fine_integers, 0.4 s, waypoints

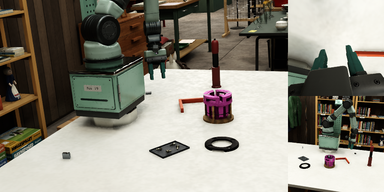R 88 287 111, 9 -13 -99, 79 61 0, 44. Camera 847 -1475 603, -41 86 -29, 91 40 -8
8797,28729,11075,13261,26868,-1137,4407

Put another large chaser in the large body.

4201,28944,10495,13671,28204,-52,4407
